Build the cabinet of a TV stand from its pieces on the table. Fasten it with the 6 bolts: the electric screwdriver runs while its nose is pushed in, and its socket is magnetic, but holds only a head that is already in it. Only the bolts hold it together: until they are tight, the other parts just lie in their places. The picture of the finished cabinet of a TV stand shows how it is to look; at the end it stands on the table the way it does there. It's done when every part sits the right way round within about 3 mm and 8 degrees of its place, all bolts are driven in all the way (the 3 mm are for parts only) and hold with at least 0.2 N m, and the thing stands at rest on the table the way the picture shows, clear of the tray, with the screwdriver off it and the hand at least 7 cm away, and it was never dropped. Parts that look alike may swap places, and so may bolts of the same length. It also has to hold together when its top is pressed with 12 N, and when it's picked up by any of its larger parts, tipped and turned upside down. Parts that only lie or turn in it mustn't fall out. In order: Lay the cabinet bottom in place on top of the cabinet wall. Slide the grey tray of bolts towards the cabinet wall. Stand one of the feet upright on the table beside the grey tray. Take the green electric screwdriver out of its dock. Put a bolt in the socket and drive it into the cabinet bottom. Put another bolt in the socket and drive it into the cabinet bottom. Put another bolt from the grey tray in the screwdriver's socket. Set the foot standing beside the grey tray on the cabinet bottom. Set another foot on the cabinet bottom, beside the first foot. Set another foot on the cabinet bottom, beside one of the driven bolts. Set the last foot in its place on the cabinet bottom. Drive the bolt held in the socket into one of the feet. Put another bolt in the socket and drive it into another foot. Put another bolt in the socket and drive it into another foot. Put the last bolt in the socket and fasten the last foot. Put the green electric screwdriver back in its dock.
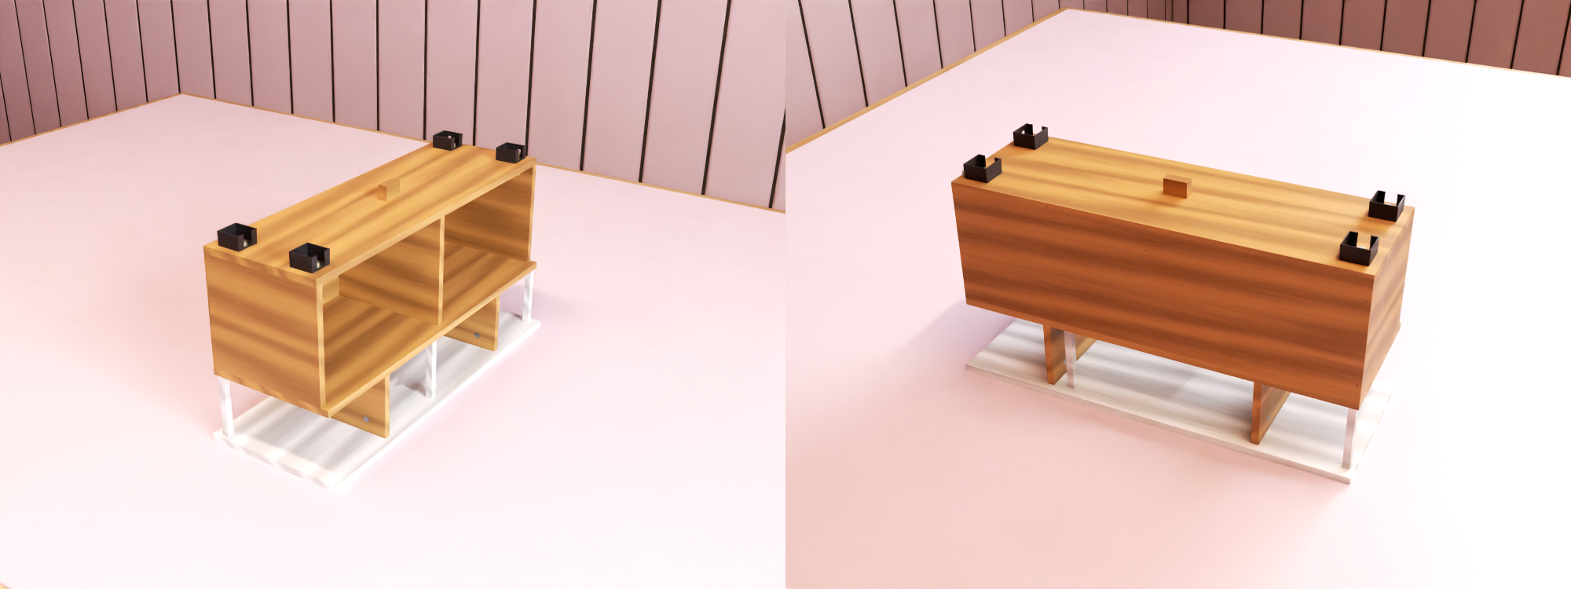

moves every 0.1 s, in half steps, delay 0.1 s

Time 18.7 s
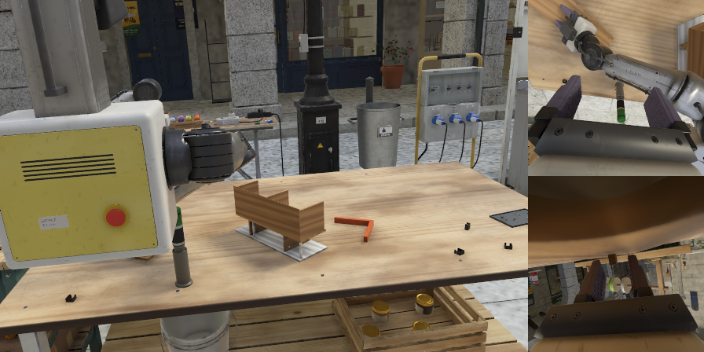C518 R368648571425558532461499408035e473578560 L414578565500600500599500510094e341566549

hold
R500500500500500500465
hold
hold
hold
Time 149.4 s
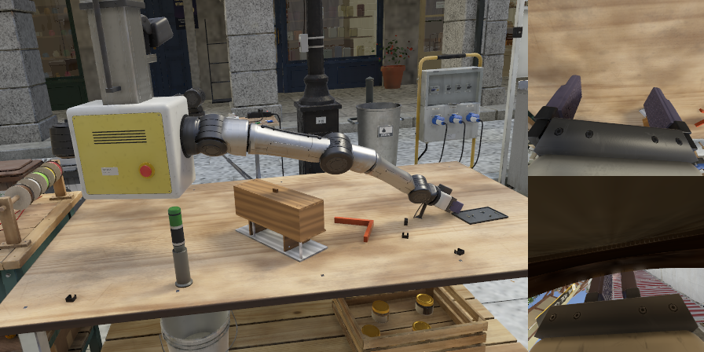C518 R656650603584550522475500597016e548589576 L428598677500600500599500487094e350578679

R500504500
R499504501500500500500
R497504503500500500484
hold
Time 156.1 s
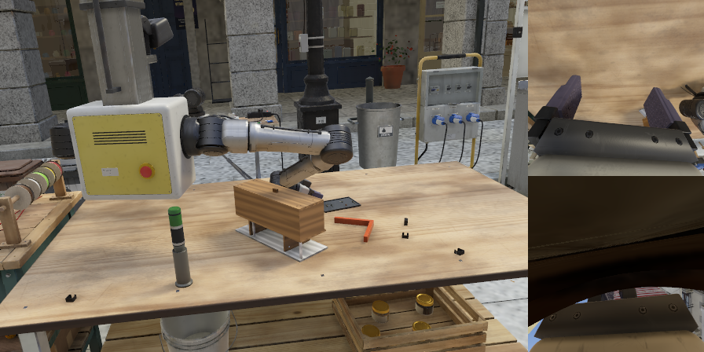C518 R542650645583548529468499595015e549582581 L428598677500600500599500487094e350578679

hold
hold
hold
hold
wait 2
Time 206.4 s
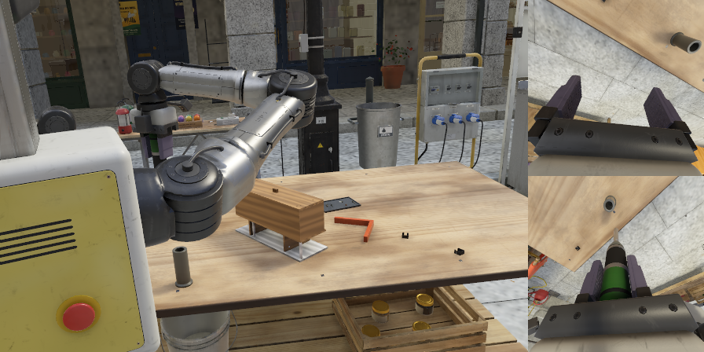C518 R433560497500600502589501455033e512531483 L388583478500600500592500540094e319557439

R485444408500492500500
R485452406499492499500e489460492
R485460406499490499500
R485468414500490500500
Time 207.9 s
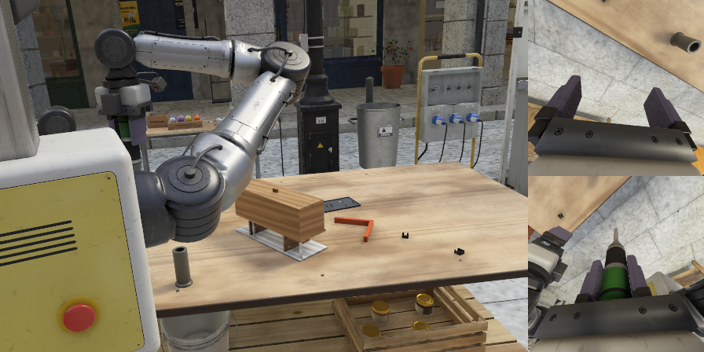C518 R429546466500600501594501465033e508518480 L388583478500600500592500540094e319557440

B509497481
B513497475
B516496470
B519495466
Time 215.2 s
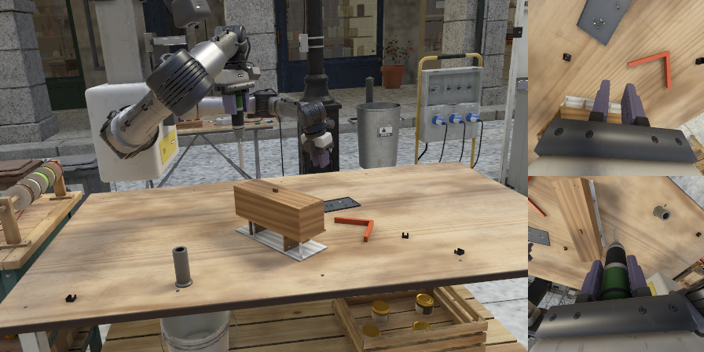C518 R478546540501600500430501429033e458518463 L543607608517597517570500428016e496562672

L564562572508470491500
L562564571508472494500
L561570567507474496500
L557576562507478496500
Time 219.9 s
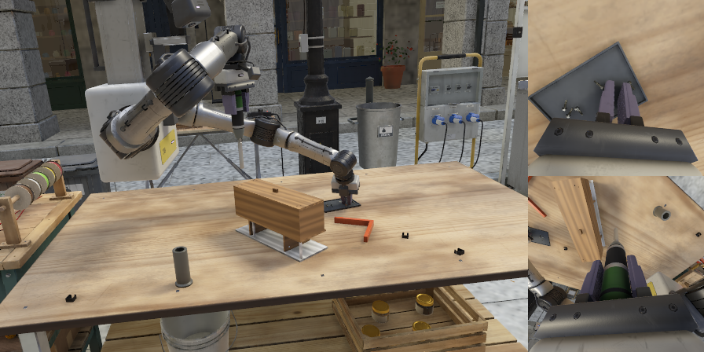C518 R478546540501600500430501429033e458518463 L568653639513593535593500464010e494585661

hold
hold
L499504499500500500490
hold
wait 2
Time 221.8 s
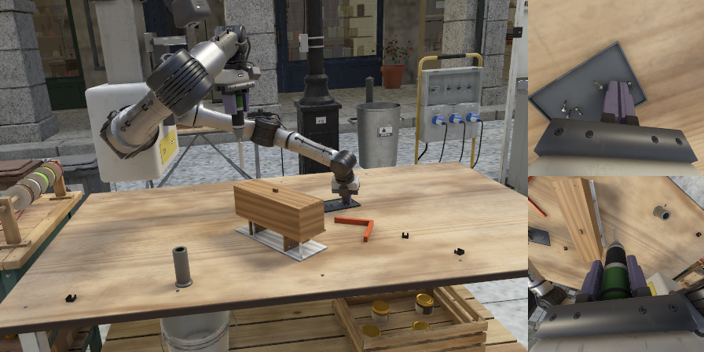C518 R478546540501600500430501429033e458518463 L568653638514593535593500463002e494586661

L498488496500522500500
L497494494500532500500e499488530
L496498493500538500500
L494500494500540500500
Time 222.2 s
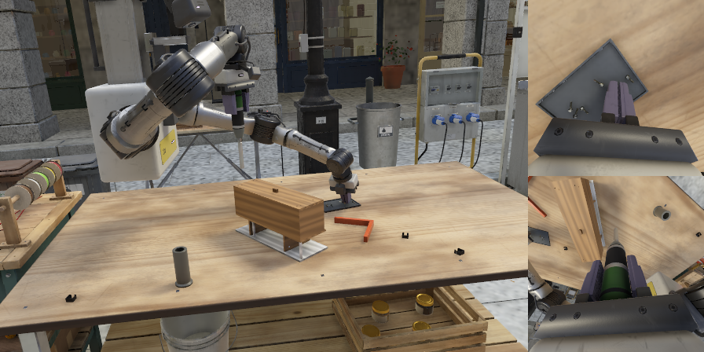C518 R478546540501600500430501429033e458518463 L568651637520593532585500447002e493584665

L494502492499540501500
L494502492499538501500
L494500492500538500500
L494500492500540500500
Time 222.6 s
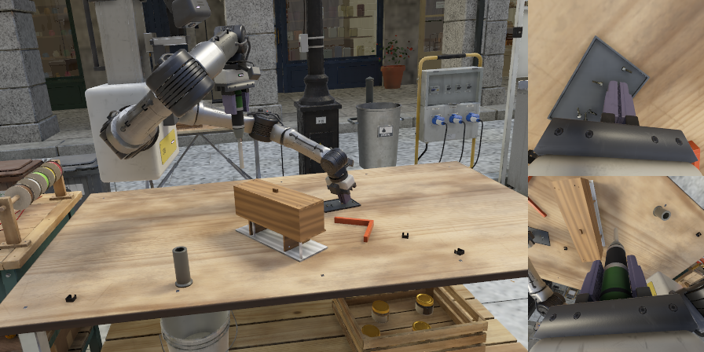C518 R478546540501600500430501429033e458518463 L566651636528593525567500426002e492583672

L494500492500538500500
L494502492500532500500
L496508493500522500500e497496511
L497512497500512500500
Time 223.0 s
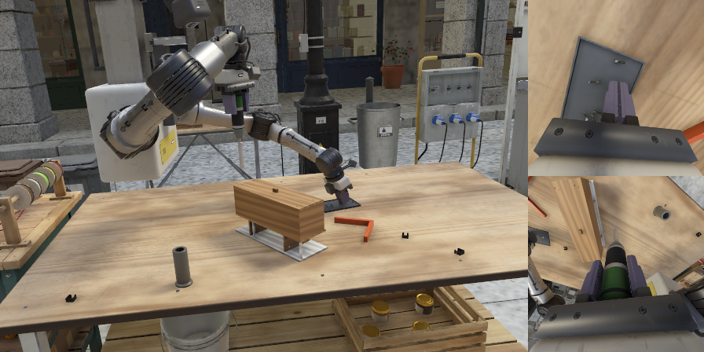C518 R478546540501600500430501429033e458518463 L565652634533593517546500411002e491583677

L499510499
L500506500500500500515
L501504499500500500507
hold
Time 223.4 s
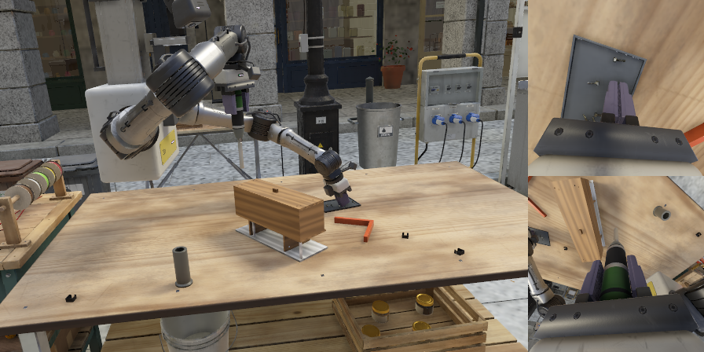C518 R478546540501600500430501429033e458518463 L565653634534593516543500410002e491583677

hold
hold
hold
hold
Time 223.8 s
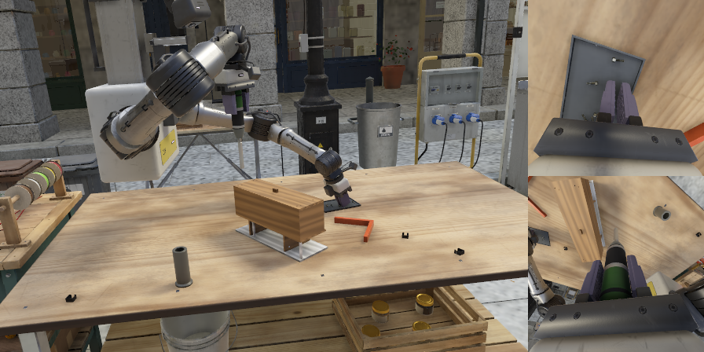C518 R478546540501600500430501429033e458518463 L565653633534593516543500410007e491583677

hold
L499502501496500507500
L499504501491500519500
L500506500488500527500
L500506500488500530500
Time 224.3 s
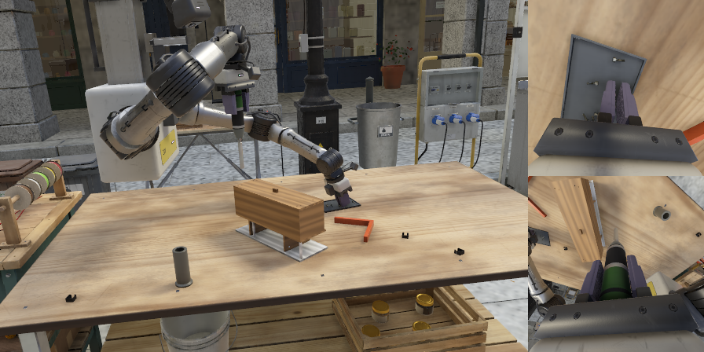C518 R478546540501600500430501429033e458518463 L565654633528595513543500410007e491583676

L499506499487500531500
L499506499485500530500
L499506499489500523500
L500506500495500511500
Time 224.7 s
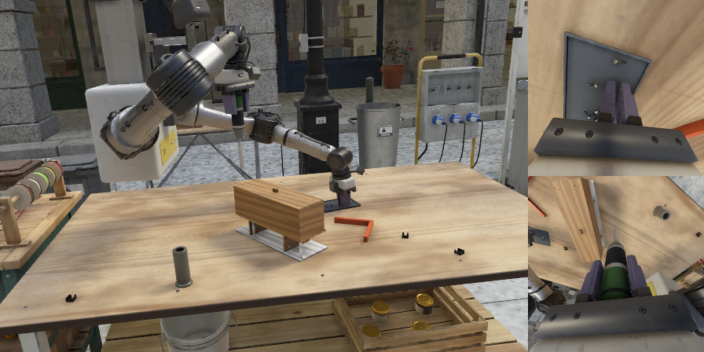C518 R478546540501600500430501429033e458518463 L565655633506600503543500410007e492585669

hold
hold
L500504500501500499493
hold
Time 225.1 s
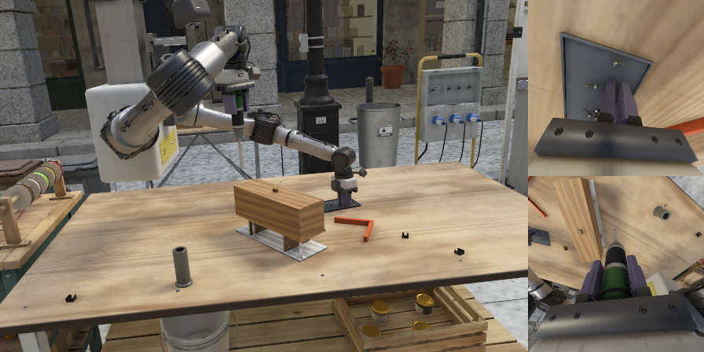C518 R478546540501600500430501429033e458518463 L565655633501600500543500410008e493585667

hold
hold
hold
hold
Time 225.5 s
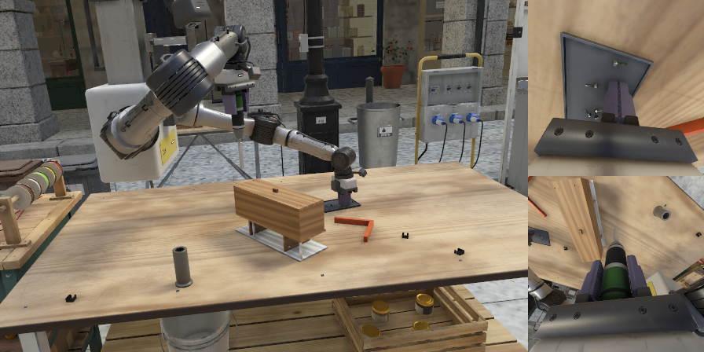C518 R478546540501600500430501429033e458518463 L565655633501600500543500410002e493585667

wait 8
R499502507 L500496500
R496510524 L500482500
R498520548500498500500 L497456500499498501500
R502528574500494500500 L492432500497498506500e505462530
R508528593500490500500 L467424494492494517500
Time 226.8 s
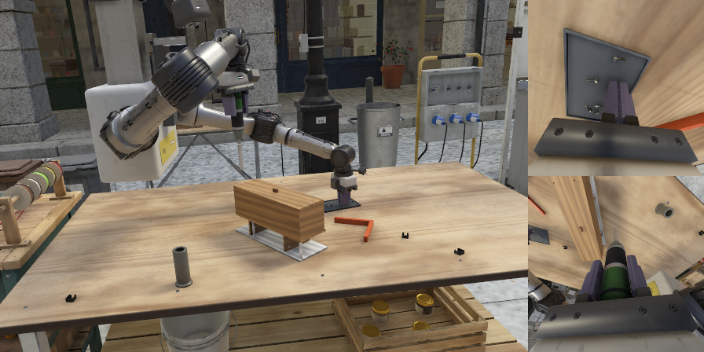C518 R478548545501600500430501429033e462517466 L564652633501600500543500410002e493584669

R512524600500486500500 L432430487484486534500
R518518603500480500500e563482593 L400446477473480549500
R521514603503476500500 L385458473466478556500
R529510603503472500500 L379470470462476560500
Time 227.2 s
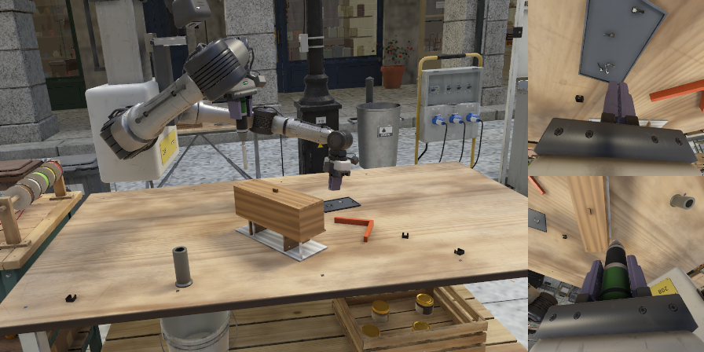C518 R480554565501600499437500422033e475513484 L552637630481597488551499414002e491579679

R536506601500468500500 L376474470458474562500e460542559
R540502600500466500500 L376478470452474562500
R542502598501464499500 L379480470448474561500
R545504598501462499500 L383482469445474558500
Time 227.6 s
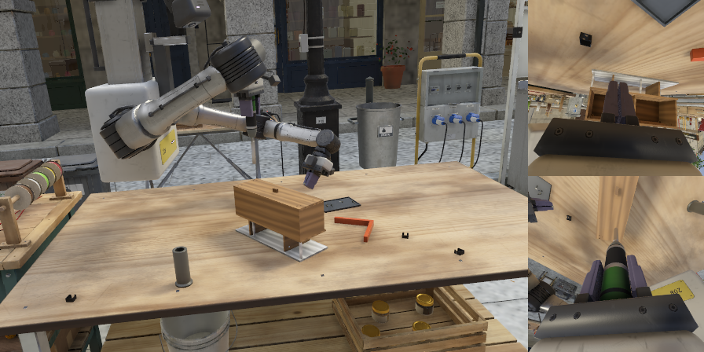C518 R486556586501600500456500410033e485513505 L527631623450574455566499425002e483587691

R546508597500460500500 L389482468445474555500
R546520591500460500500e523524591 L409484477451476545500
R543538583500462500500 L436488486463482533500
R537558563501470499500 L464492494476488519500e465522519
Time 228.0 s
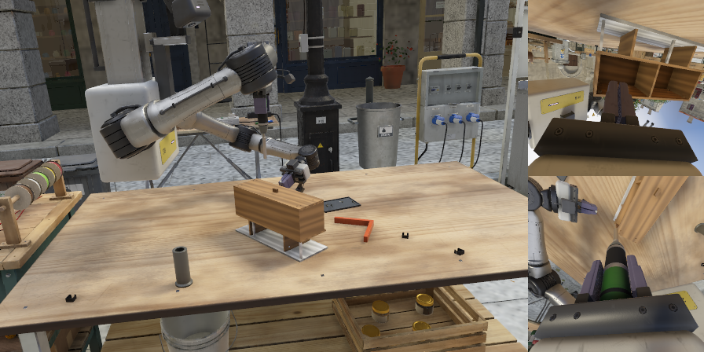C518 R495558607500600500482500402033e491518525 L504628617441531425578499438002e468601701

R525574538501482499500 L487496496
R515572517501492499500
R506558506500496500500 L500500497
R500534500
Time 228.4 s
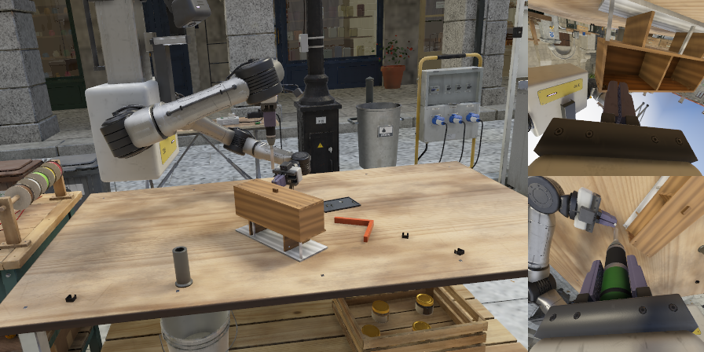C518 R500572616501600500497500400033e494527534 L500626616443518420581499442002e463604704

R500514500
hold
hold
hold
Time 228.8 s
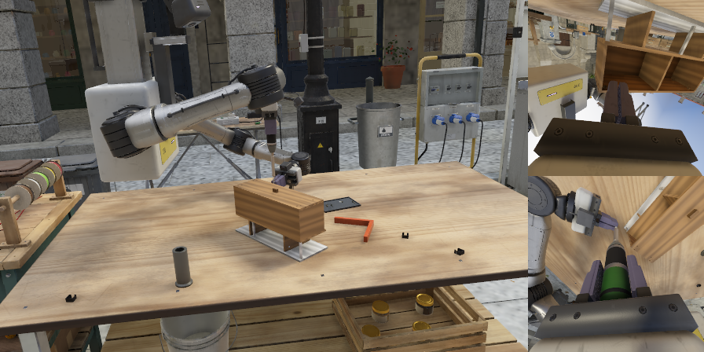C518 R500577616501600500498500400033e495530535 L500626616443518420581499442002e463604704

hold
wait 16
R500506500
R499516499
R499518499
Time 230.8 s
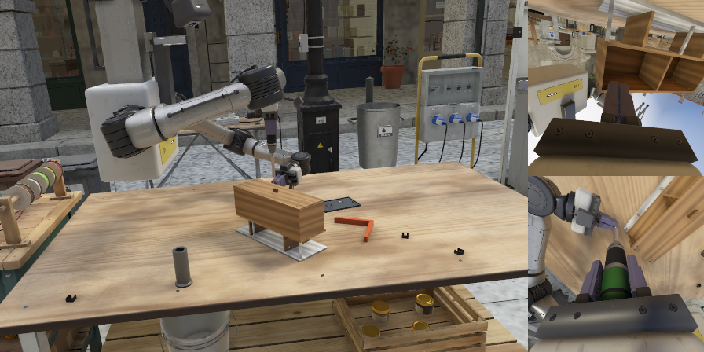C518 R500578616501600500498500400033e495530535 L500626616443518420581499442002e463604704

R500510500
R501504501
R500502500
Re497494500
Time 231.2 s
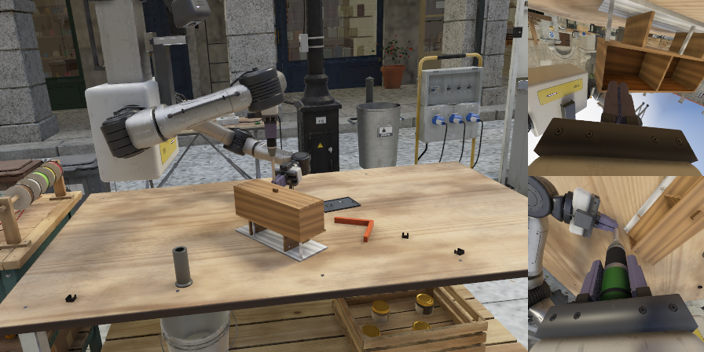C518 R500581616501600500498500400033e496531535 L500626616443518420581499442002e463604704

hold
hold
hold
hold
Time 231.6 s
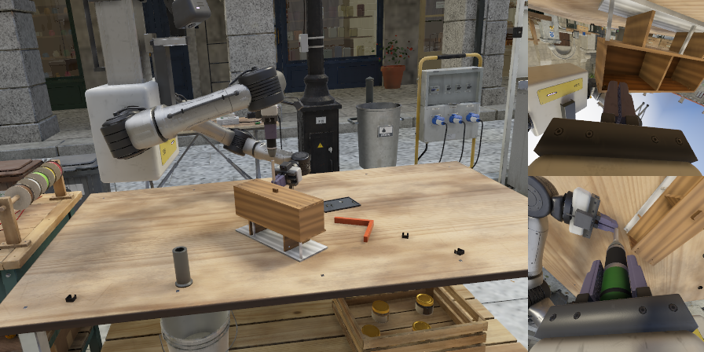C518 R500581616501600500498500400033e495531534 L500626616443518420581499442002e463604704

R500498500
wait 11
R501496501500502500500
R501496501500514500500
R500496500500528500500
R500498500500536500500
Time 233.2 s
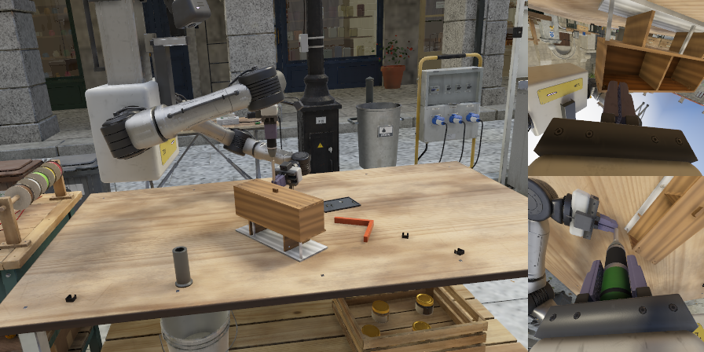C518 R500581616501600500491500400033e495531535 L500626616443518420581499442002e463604704

R500498500500538500500
R500496500500526500500
R500496500
hold
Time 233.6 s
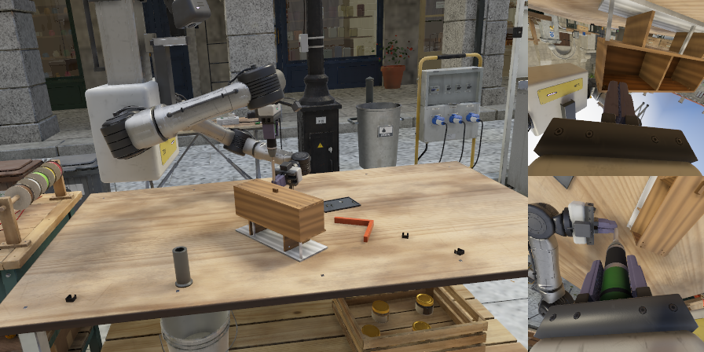C518 R500581616501600500470500405033e495530535 L500626616443518420581499442001e463604704

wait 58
L500500500500500500514
L500500500500500500509
hold
hold
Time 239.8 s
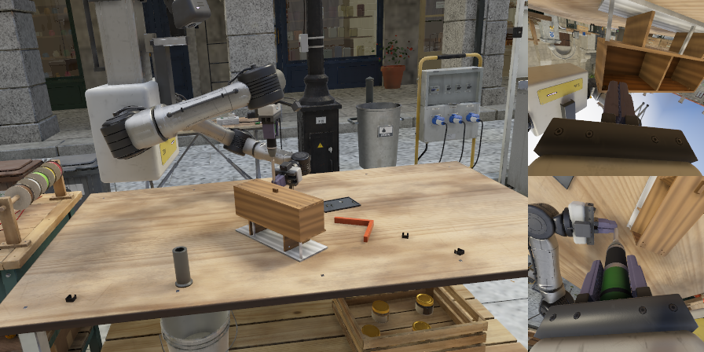C518 R500581616501600500470500404033e495530535 L500626616443518420581500442001e463604704

hold
hold
R500492500 L506498506
R500478500 L515496517
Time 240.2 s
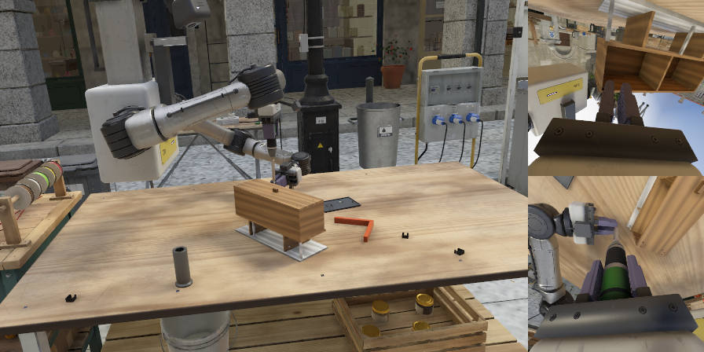C518 R500581616501600500470501404033e495530535 L500626616443518420581500442010e463604704

R494458494500498500500 L528494532501506499500
R487438485500496500500 L541494544507514496500
R468430470500490500500e485456469 L551498546512530487500
R447434457500486500500 L555506538522550477500
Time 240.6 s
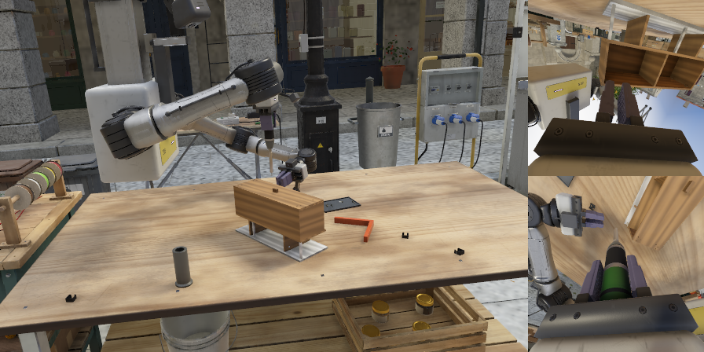C518 R497571614501600500472501404033e494526533 L506625623438522424577500437010e466602703

R434456456500482500500 L556514526525562468500
R433486463499484501500 L553518517525568463500e586432413
R447514477499488501500 L550520514522570460500e582412418
R474530492 L553520514516570457500e570404421
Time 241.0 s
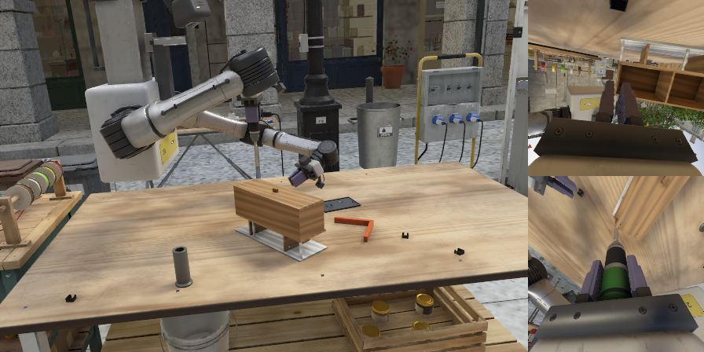C518 R484565606501600500484500401033e492519525 L517629629421548462543499410010e481592689

R496534499500498500500 L554524513512570456500e556412427
R500526500 L555524509505570455500e540430435
R500516500 L555524506499570455500
L552524503493570455500
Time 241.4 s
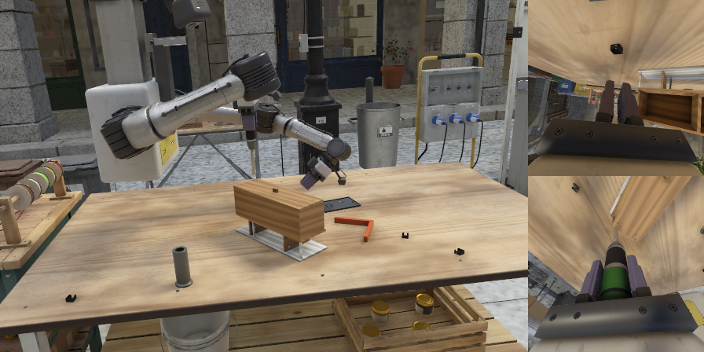C518 R483571605501600500485500401033e492522524 L528634632431573503494499400010e494575674

L554526502489570456500
L555526497482568458500e503482500
L555526495477568461500
L554526493474568464500
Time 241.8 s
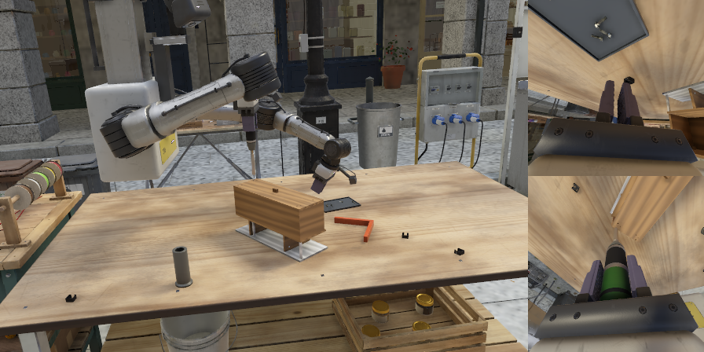C518 R483571605501600500485500401033e493522524 L539639632464591522447499415010e495571670

L551528490470568468500
L551528488465568472500
R500498500 L545530488466562478500
L537530491469550484500
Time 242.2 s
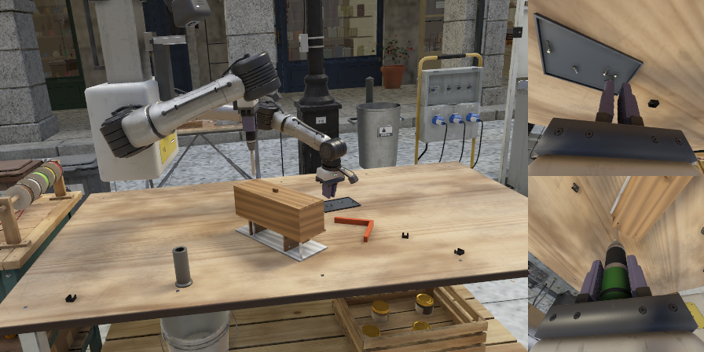C518 R483571605501600500485500401033e493522524 L550644630494599511413500451010e494572675

L522530494477534492500
L510530496487516496500
L503524497
L499512499
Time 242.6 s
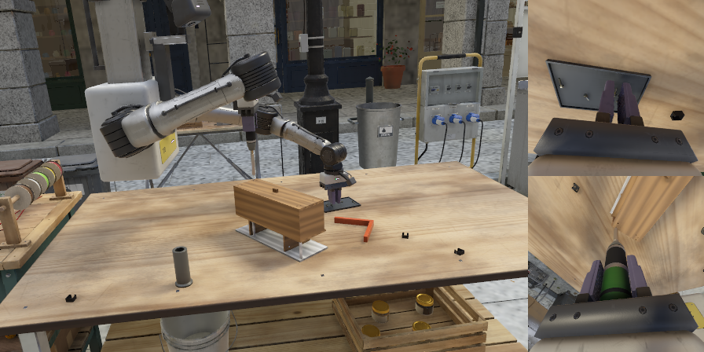C518 R483571605501600500485500401033e493522524 L554650629501600499404500470010e492577677

L500504500
hold
hold
hold
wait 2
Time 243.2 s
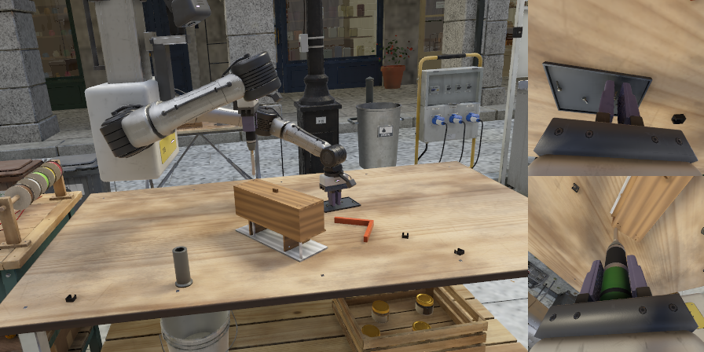C518 R483571605501600500485500401033e493522524 L554651629501600498405500470010e492578676

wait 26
R500502500 L500506500
R499504499 L500512500
R499504499 L500516500
R500502500 L500516500
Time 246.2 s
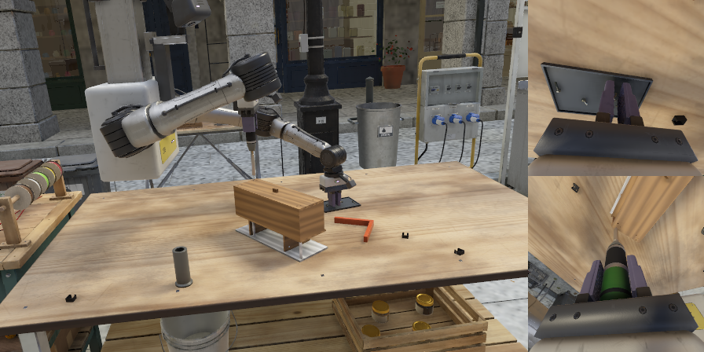C518 R483572605501600500485500401033e493522524 L554653629501600498405500470010e492579676

R501504501 L500514500
L499510501
R500502500 L499510501
L499510501501500501491
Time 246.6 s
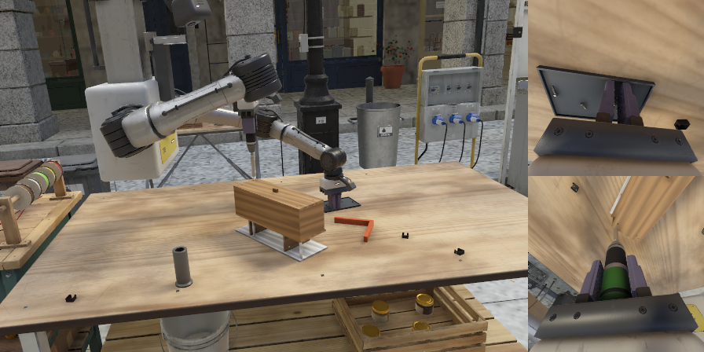C518 R483573605501600500485500401033e493523524 L554654629501600498405500470010e492580676

hold
hold
hold
hold
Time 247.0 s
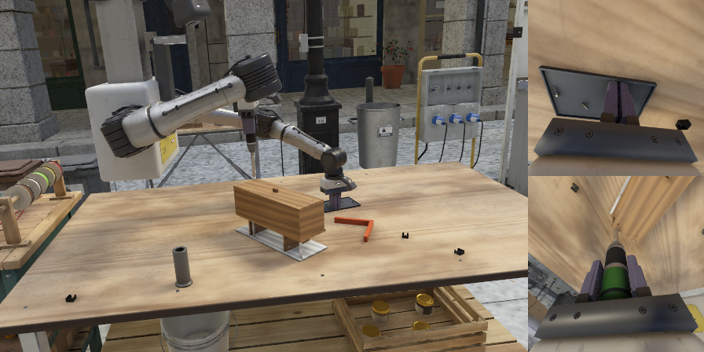C518 R483573605501600500485500401033e493523524 L555654629501600498405500470002e492580675

hold
L494512500
L497500500
hold
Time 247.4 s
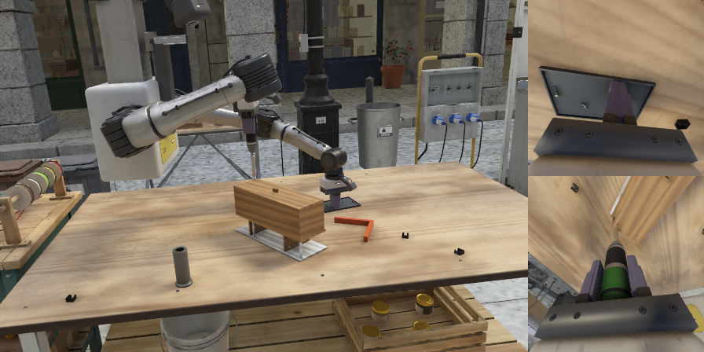C518 R483573605501600500485500401033e493523524 L554654629501600499405500470000e492580675

hold
hold
hold
hold
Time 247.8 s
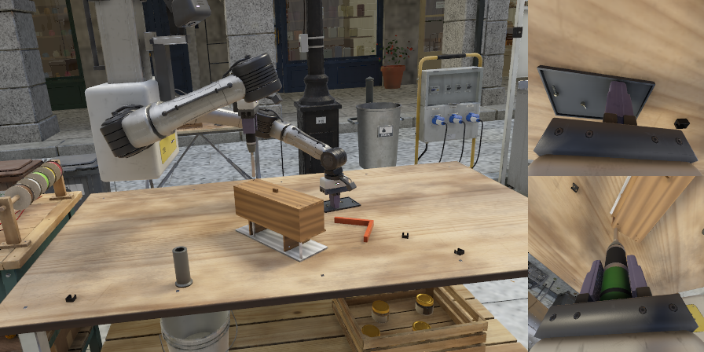C518 R483573605501600500485500401033e493523524 L554654629500600499405500470000e492580675

hold
hold
hold
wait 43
R500500500 L500498500
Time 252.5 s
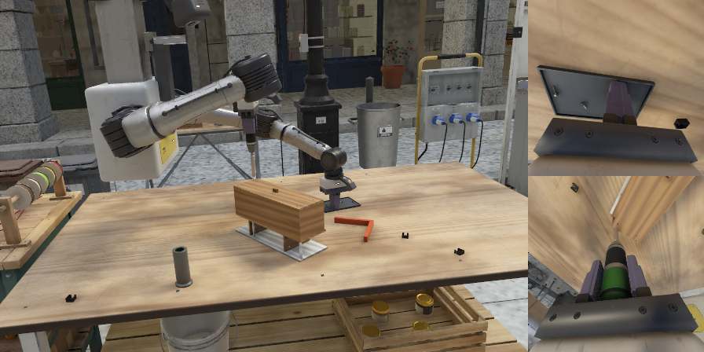C518 R483573605501600500485500401033e493523524 L554654629500600499405500470000e492580675

R500504500 L500494500
R501506499 L501488499500500500514
R501504499 L503484500500500500510
R501502499 L503484500
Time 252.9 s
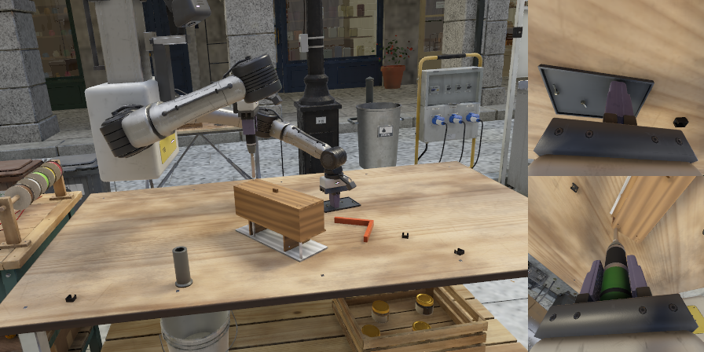C518 R483574605501600500485500401033e493524524 L554653629500600499405500470000e492579675

L500486500
R500500503 L500490500
R499502501 L500494500
R497504500
